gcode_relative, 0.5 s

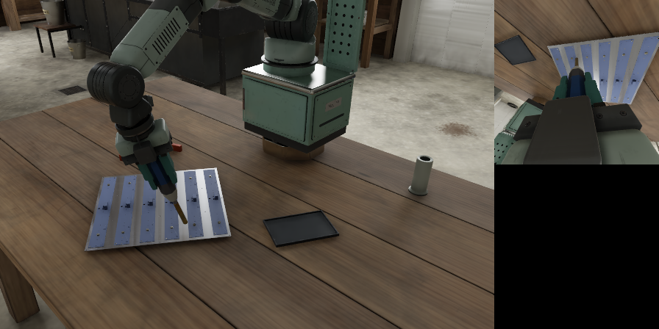R 547 95 156, -31 3 -95, 77 -59 -27, 31. Camera 975 748 609, -63 -61 -48, -70 72 0

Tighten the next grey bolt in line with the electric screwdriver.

G91 G1 X-2.0 Y3.2 Z-0.1 A0.0 B0.0 C0.0 S0.4
